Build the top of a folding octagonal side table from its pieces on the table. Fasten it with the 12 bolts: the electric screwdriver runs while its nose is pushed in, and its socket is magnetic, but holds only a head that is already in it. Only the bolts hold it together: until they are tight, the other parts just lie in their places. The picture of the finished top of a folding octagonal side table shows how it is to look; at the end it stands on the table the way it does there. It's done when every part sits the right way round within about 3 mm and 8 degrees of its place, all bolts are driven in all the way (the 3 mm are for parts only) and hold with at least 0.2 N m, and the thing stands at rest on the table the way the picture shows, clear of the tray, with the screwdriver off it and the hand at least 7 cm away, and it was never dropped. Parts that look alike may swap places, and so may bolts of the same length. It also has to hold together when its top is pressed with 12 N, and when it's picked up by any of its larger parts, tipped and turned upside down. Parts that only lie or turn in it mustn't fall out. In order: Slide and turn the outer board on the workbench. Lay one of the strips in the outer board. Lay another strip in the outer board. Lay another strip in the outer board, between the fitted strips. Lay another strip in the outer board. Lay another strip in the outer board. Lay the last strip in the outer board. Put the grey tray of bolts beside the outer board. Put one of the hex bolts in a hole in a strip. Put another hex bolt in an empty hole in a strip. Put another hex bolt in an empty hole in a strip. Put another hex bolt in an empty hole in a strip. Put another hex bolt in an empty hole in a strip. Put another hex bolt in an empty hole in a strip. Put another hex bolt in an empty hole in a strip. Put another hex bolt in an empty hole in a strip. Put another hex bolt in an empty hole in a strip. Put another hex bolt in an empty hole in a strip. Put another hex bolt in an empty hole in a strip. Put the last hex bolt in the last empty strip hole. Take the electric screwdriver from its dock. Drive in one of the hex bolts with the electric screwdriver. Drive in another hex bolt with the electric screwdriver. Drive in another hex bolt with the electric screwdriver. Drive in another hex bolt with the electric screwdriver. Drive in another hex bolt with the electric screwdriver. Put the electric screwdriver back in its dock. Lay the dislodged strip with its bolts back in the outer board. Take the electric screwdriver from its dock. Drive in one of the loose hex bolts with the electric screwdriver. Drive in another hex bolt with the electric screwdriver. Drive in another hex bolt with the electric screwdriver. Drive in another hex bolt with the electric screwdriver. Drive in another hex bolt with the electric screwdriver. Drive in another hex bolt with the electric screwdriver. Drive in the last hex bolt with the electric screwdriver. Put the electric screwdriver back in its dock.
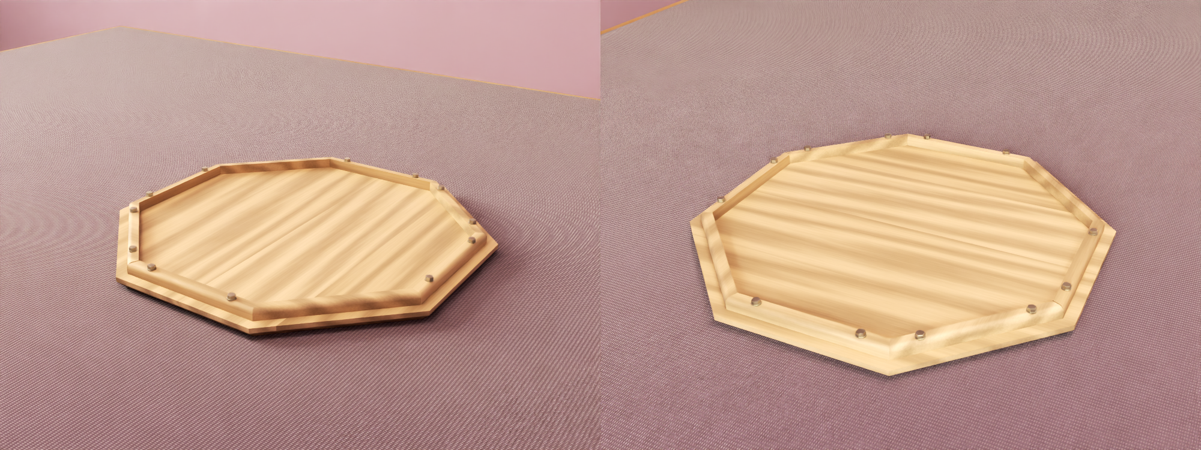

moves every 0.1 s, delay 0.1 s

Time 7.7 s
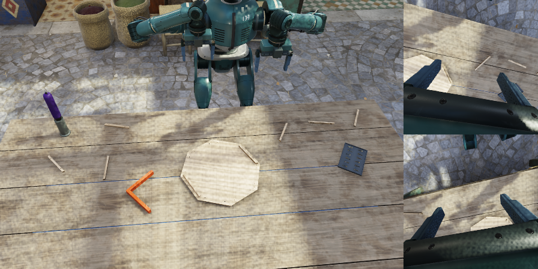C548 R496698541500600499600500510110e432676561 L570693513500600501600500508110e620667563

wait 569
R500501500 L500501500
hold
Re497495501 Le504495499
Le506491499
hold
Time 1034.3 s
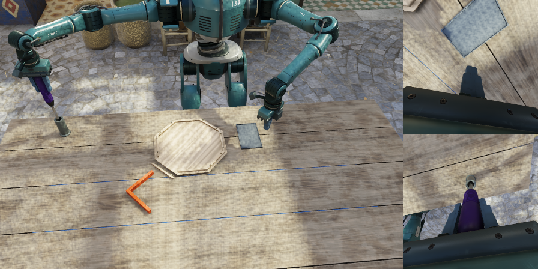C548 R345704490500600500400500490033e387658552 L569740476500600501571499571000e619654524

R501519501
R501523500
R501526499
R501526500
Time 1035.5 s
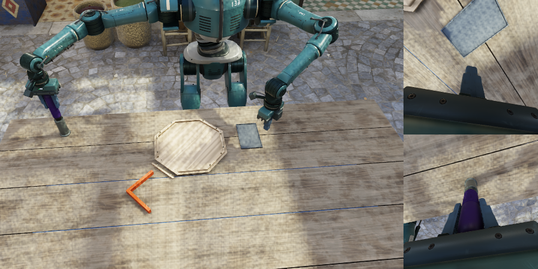C548 R345725491500600500400500491033e387662553 L569740476500600501571499571000e619654524

R501500500
hold
hold
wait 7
R501501500500500500517
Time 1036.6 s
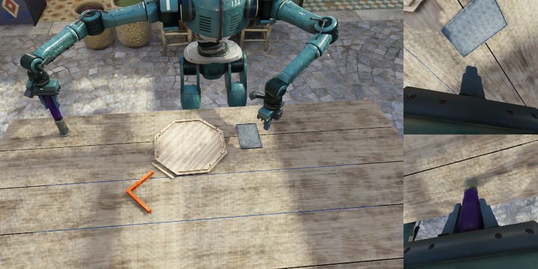C548 R345725491500600500400500490033e387662553 L569740476500600501571499571000e618654524

hold
hold
R499499501500500499500
hold
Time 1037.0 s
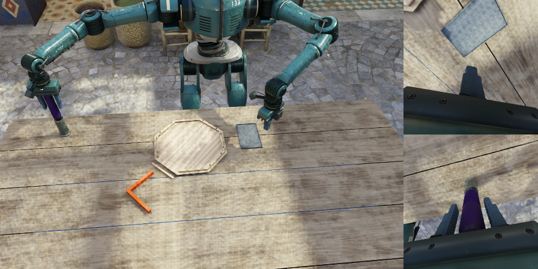C548 R345725491500600500400500490050e387663554 L569740476500600501571499571000e619654524

R500496500
R500490500
R499481501
R499473501
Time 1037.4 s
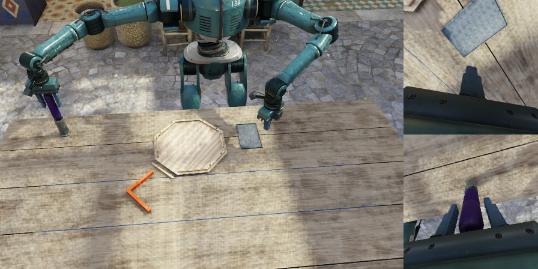C548 R345719491500600500400500490050e387662554 L569740476500600501571499571000e619654524

R499466501
R500462501
R500465500
R500472499
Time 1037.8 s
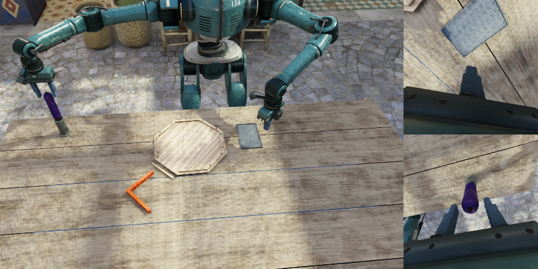C548 R345706491500600500400500490050e387659553 L569740476500600501571499571000e619654524

R500481499
R501488499
hold
hold
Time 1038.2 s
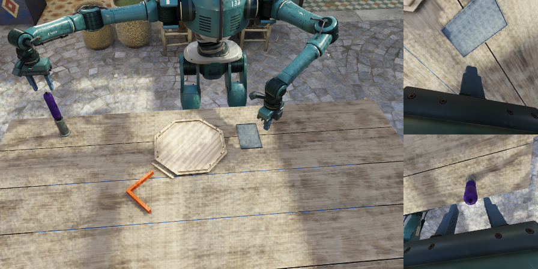C548 R345700491500600500400500490050e387658552 L569740476500600501571499571000e619654524

R499500500
hold
hold
hold
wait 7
